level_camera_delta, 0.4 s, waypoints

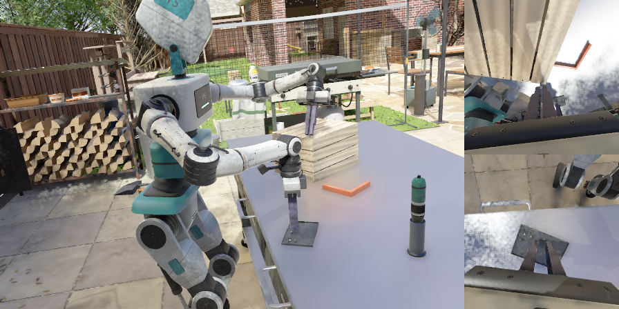R 133 585 1108, 0 100 0, 10 0 100, 22. L 270 402 1524, -24 88 -42, 87 0 -49, 6. Base. Camera 1380, -3 29 96, 99 11 0

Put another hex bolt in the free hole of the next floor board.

L499509499499500500494 B500500500
